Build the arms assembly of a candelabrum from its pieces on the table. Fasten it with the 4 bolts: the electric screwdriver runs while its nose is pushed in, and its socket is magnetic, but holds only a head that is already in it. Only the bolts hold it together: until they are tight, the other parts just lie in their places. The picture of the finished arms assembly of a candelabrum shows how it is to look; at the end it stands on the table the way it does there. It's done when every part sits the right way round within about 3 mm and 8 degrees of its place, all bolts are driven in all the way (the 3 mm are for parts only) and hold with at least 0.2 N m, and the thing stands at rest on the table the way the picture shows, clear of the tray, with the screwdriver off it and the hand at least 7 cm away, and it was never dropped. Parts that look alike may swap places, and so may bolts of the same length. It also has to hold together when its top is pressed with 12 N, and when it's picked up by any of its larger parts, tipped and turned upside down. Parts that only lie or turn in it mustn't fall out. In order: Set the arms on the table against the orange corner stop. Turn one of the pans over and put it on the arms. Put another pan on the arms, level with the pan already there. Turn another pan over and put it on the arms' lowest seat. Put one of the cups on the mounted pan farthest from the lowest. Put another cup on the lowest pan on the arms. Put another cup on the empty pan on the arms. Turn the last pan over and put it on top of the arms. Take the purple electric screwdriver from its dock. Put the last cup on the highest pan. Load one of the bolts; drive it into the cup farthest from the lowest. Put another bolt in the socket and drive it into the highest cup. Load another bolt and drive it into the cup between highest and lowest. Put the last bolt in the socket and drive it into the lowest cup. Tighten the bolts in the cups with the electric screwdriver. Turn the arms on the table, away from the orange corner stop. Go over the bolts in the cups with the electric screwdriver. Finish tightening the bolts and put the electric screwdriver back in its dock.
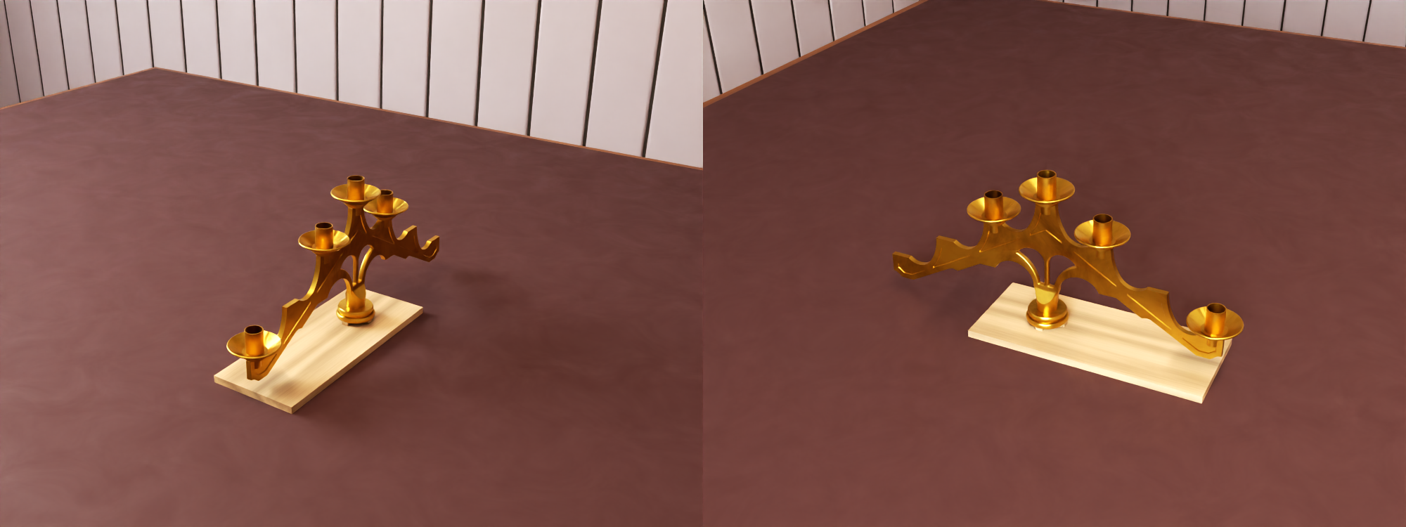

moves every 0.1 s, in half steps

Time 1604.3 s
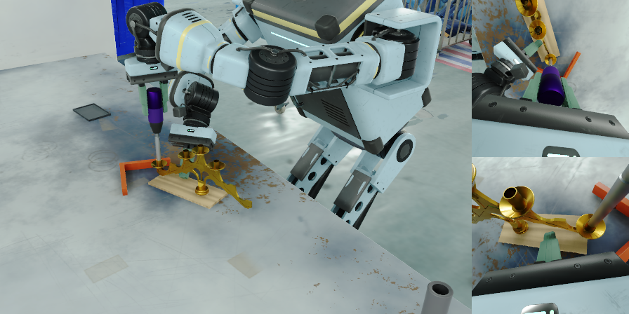C529 R467670526481570432404501528000e455643637 L451629532501600499408500461036e516592497

hold
hold
hold
hold
hold
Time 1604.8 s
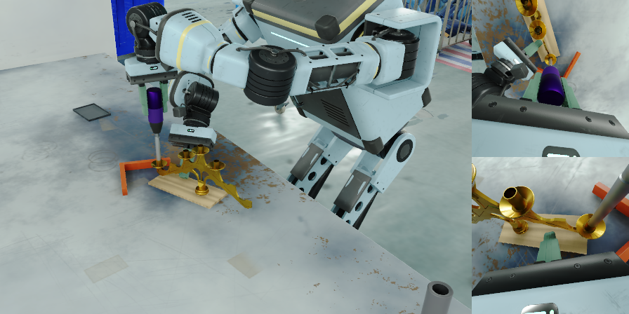C529 R467670526481570432404501528000e455643637 L451629532501600499408500461036e516592497

hold
hold
hold
hold
hold
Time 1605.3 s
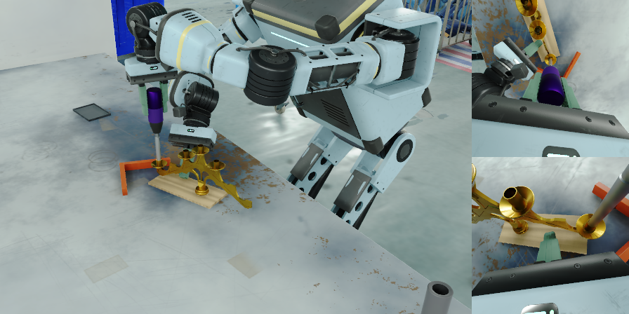C529 R467670526481570432404501528000e455643637 L451629532501600499408500461036e516592497

hold
hold
hold
hold
hold
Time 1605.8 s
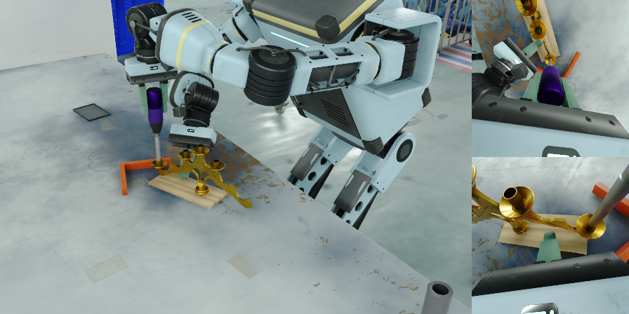C529 R467670526481570432404501528000e455643637 L451629532501600499408500461036e516592497

hold
hold
hold
hold
hold
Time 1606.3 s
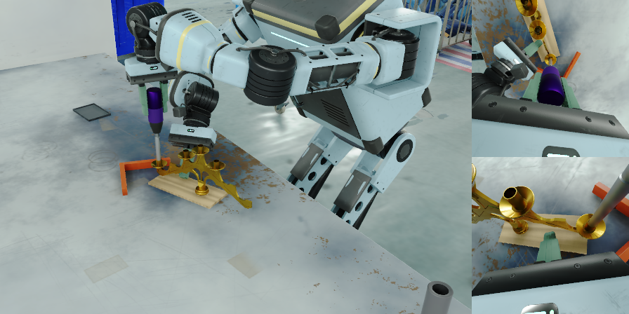C529 R467670526481570432404501528000e455643637 L451629532501600499408500461036e516592497

hold
hold
hold
hold
hold
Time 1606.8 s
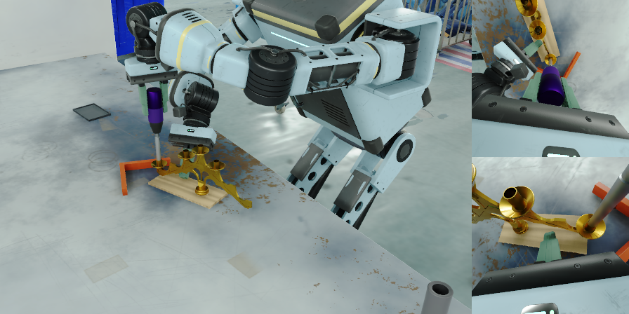C529 R467670526481570432404501528000e455643637 L451629532501600499408500461036e516592497

hold
hold
hold
hold
hold
